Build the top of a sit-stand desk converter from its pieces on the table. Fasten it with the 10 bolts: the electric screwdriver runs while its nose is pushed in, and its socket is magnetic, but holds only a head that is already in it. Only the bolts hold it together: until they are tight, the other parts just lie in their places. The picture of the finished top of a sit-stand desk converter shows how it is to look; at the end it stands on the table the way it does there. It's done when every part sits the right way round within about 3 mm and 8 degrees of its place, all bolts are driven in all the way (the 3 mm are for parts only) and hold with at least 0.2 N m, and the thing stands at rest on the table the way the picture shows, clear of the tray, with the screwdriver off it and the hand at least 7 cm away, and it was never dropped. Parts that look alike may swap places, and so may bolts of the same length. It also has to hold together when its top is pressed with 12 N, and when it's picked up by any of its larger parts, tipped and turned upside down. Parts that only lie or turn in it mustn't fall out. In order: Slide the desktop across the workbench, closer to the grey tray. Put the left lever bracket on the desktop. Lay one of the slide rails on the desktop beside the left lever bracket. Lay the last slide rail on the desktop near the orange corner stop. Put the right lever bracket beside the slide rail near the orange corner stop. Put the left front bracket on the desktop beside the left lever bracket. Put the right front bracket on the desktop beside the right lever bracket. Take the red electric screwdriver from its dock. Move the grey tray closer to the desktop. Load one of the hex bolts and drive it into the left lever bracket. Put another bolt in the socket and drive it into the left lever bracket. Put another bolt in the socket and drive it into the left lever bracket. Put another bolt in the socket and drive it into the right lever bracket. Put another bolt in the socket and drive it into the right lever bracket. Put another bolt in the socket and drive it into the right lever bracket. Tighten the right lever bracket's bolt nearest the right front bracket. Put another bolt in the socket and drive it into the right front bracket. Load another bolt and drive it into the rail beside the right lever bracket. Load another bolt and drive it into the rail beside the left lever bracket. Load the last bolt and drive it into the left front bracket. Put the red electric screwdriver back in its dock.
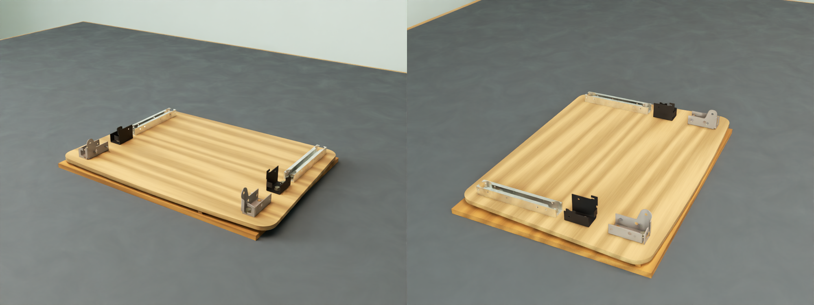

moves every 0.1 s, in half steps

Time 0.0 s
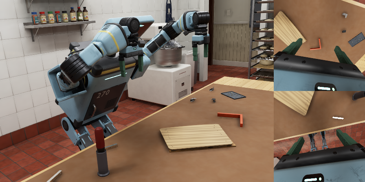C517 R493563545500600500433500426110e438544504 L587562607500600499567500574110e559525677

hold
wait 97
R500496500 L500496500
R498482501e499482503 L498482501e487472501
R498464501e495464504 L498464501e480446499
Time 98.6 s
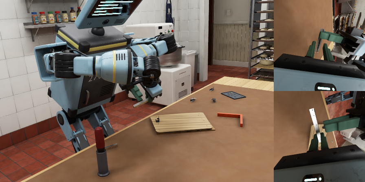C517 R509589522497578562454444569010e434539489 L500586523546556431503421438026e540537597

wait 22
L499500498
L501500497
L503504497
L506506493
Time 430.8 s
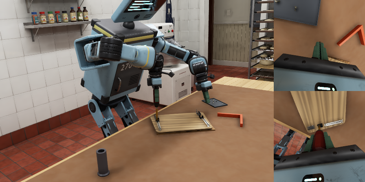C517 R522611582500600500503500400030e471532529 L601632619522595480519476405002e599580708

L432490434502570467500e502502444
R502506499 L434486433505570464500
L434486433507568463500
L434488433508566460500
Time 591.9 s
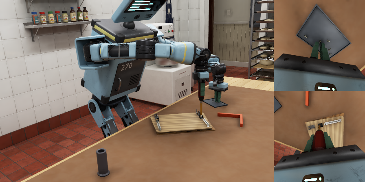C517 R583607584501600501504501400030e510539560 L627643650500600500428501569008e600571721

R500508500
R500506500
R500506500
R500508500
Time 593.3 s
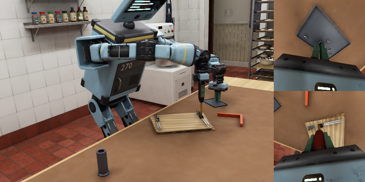C517 R583609584501600501504501400030e510541560 L627643650500600500427501569004e600571721

hold
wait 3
L497502499
L497502497
L496500495
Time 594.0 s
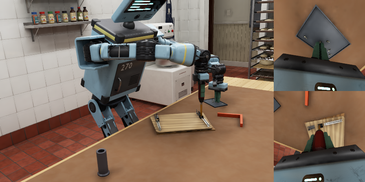C517 R583609584501600501504501400030e510541560 L627643650500600500427500569004e600571721

L496502495
L497504499500500500495
hold
hold
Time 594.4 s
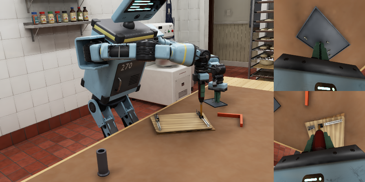C517 R583609584501600501504501400030e510541560 L626643650501600500428501569004e600571720

hold
hold
hold
hold
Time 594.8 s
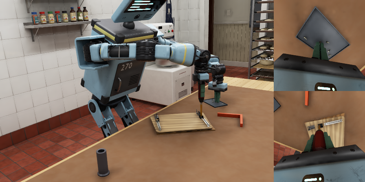C517 R583609584501600501504501400030e510541560 L626643650500600500428500569002e600571720

hold
hold
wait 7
R502500499
hold
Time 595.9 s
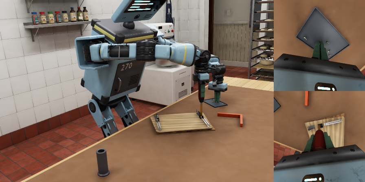C517 R583609584501600501504501400030e510541561 L626643650500600500428500569002e600571720

R502502499
R501502497
R499502498
R497502499
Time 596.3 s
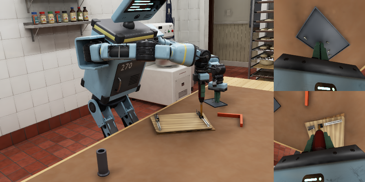C517 R583609584501600501504501400030e510541560 L626643650501600500428501569002e600571720

hold
R498502501
hold
R499502503
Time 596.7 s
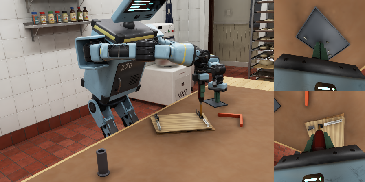C517 R583609584502600501503501400030e510541560 L626643650500600500428501569002e600571720

R501502502
hold
R503502501
R502502499
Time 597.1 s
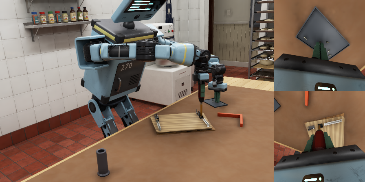C517 R583609584501600500504500400030e510541561 L626643650501600500428501569002e600571720

hold
hold
R500504500
R500506500
R500508500
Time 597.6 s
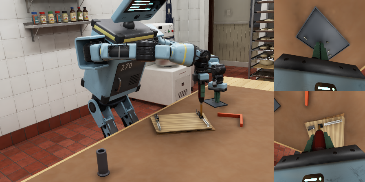C517 R583609584501600500504500400030e510541561 L626643650501600500428501569002e600571720

R500508500
hold
hold
hold
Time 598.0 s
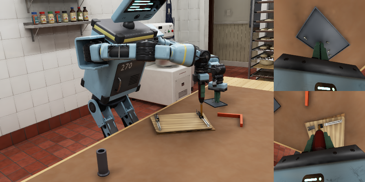C517 R583609584502600500504500400030e510541560 L626643650501600500428501569002e600571720

hold
hold
R497502499
R495500498
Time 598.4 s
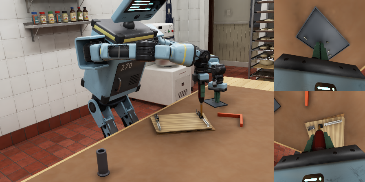C517 R583609584502600500504500400030e510541560 L626643650501600500428501569002e600571720

R497500497
hold
R504498499
R504498500
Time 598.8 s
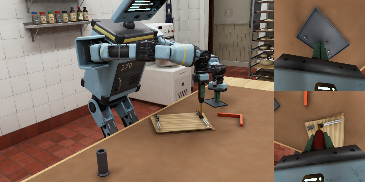C517 R583609583501600501504501400030e510541560 L626643650500600500428500569002e600571720

R504498500
R503498503
R501498504
R500498504
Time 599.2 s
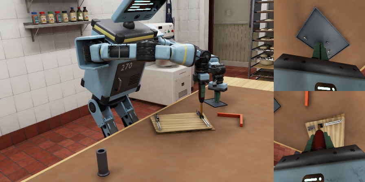C517 R584609584501600501504501400030e510541561 L626643650500600500428500569002e600571720

R499498503
R496498501
hold
R497500499
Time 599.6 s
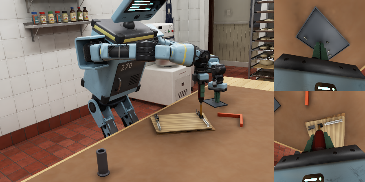C517 R583609584501600501503501400030e510541560 L626643650500600500428500569002e600571720

R499500496
hold
R502498499
R503500501
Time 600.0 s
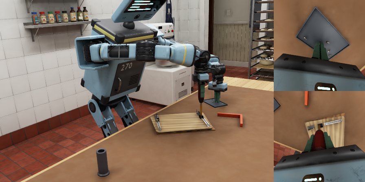C517 R583609584501600501504501400030e510541560 L626643650500600500428500569002e600571720

R503502501
R502502499
R499502498
hold
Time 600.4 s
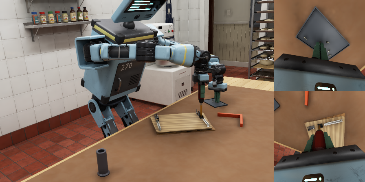C517 R583610584501600501504501400030e510542560 L626643650500600500428500569002e600571720

R500500500
hold
hold
hold
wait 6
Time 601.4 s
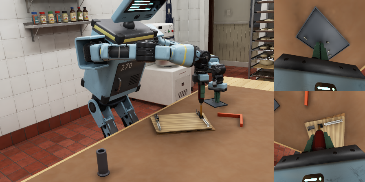C517 R583610584501600500504500400030e510542560 L626643650500600500428500569002e600571720

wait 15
R500498500
R500496500
hold
R502500499
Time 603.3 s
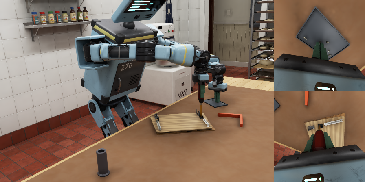C517 R583610584501600501504501400030e510541560 L626643650500600500428500569002e600571720

R502502499
hold
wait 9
R500502500 L500500500
L500492500
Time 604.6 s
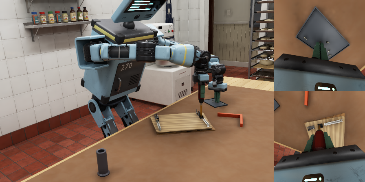C517 R583610584501600501504501400030e510542560 L626643650500600500428500569002e600571720

R502504499 L499478498500502500500
R502506499 L494468496499508498500
R502508499 L485468489499524496500
R501510502 L478472481500542494500
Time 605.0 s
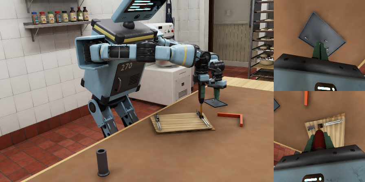C517 R583610584500600501503501400030e510542561 L624637648502600499434502575002e601569721

L466480472501562491500
R502508499 L455490466500578489500
R502508499 L451494461502586489500e506496483
L451494457504588488500
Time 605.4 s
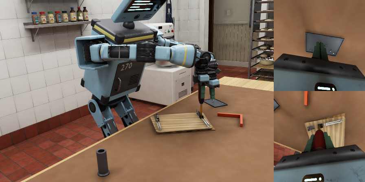C517 R583611584500600501503501400030e510542561 L615634641509600497485505599002e601568719

L449494457505590485500
L447494458507590484500
L448496460509588484500e507498463
L450496459512588482500
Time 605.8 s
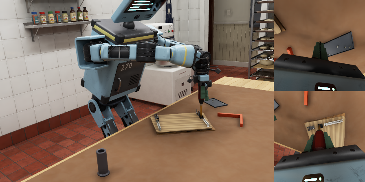C517 R583611584500600501503501400030e510542561 L603633632518598493552497586002e603569712

L448496460514588482500
L448496460516588481500
L448496460518588480500e504494443
L450494459520588479500
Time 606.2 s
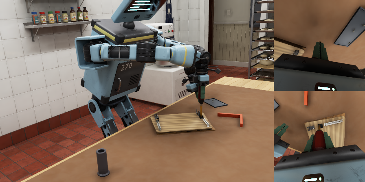C517 R583611584500600501504501400030e510542561 L593632624526596490589481541002e604569700

L447492458522586479500
L447494456524586478500e497486426
L447494458526584477500
L446494461527584477500
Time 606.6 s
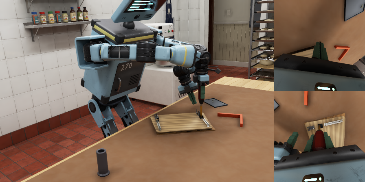C517 R583611584500600501504501400030e510542561 L581630615534593486589464473002e603566684

L446492461529582476500e485474416
L447492458530582473500
L447496456532582473500
L447498458535580474500
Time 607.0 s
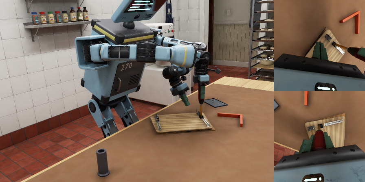C517 R583611584500600501504501400030e510542561 L568629605544588482538464415002e598560665

L447496458537578473500e457464410
L448496460539576472500
L457504465534564476500
L466512472527552481500
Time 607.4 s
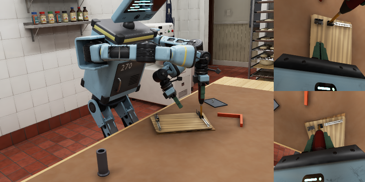C517 R583611584500600501504501400030e510543561 L558628597550584480486486402002e588553647

L478524481518536486500
L488534490510520492500
L494538496
L497534499500502500500
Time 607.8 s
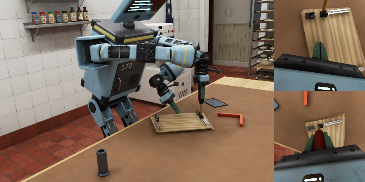C517 R583611584500600501504501400030e510543561 L553635594553582478462500407002e583556642

L500528500
L500520500
L501514502
L501514502
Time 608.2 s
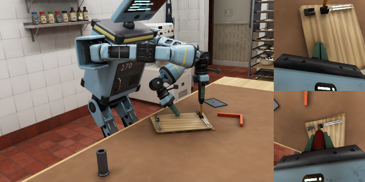C517 R583611584500600500503500400030e510542561 L553639594553582478462500407002e582558641

hold
hold
hold
hold
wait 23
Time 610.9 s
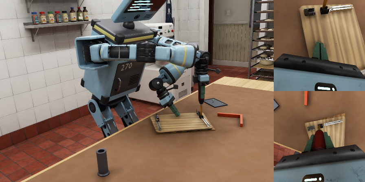C517 R583611584501600500503500400030e510543561 L553639594554581477462499407002e582558641

hold
hold
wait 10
R502502499500496500500
R502494499500494500500
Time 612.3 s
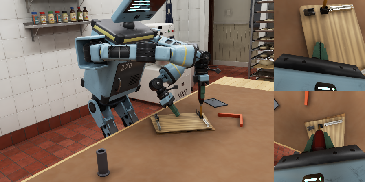C517 R583611584500600500505500400030e510542561 L553639594554581477462499407002e582558641

R502484499499494498500
R500464500501496497500
R494448500502498499500e493466492 L501508502
R482442498 L501500502
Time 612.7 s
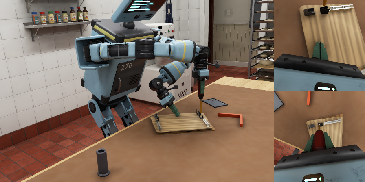C517 R582602584501600501508501400030e509538559 L553639594553582478462499408002e582558641

R469438497 L501486502501502502500
R452438497500502500500 L499470498498506501500
R439438498500504500500e459452460 L500462494492512501500
R433442498501504502500 L503466490485524501500
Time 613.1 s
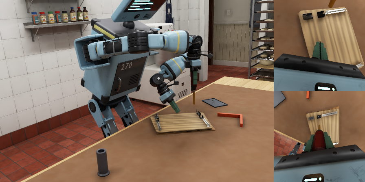C517 R571588583502600500506500400030e502529552 L553632593551581470455495411002e584554643

R435450499501504502500 L506470487481534501500
R445464502 L503476486477542500500
R460474501501502502500 L504476481471546498500
R475492501 L504478481469544493500
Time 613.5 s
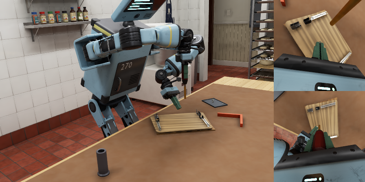C517 R560581583501600501504501400030e493523545 L554626589537572441429481432002e592548651

R487502501 L506482483470536484500
R496504500 L509486484468526474500e509526513
R498504501e501496502 L511488485466518466500e506560517
L512490487465510460500e502588523
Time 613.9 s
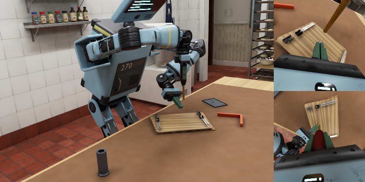C517 R559583583500600501504501400030e492523544 L556624586536551422415483450002e595554656

L514490486466504457500e495592526
R500500500 L511492489470500462500e490584523
L509494495477500468500e489566521
L505498496486500480500e491544516
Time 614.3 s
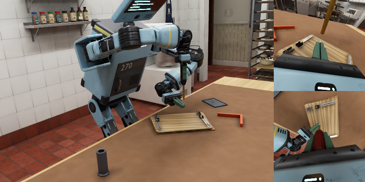C517 R559582583501600501504501400030e492522544 L559622584545520413411499454002e593571661

L503498497491498488500
hold
hold
hold
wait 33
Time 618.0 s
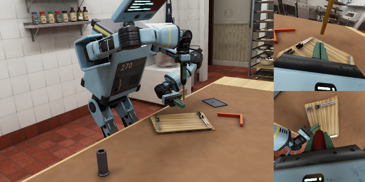C517 R559582583501600501504501400030e492522544 L559622584546516413412500453002e592574662

R500504500
R498512501
R498518501
R500520500
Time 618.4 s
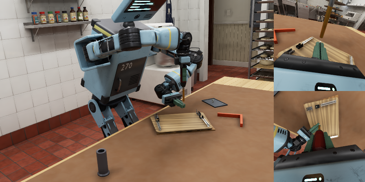C517 R559586583501600501504501400030e492524544 L559622584546516413412500453002e592574662

R500520500
R500516500
R500512500
R500508500
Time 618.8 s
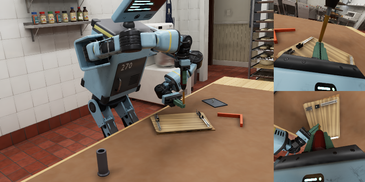C517 R559589583501600501504501400030e493526543 L559622584546516413412500453002e592574662

R500504500498490501500 L500498500
R500504500498478501500
R500504500499466498500
R501502502499458498500
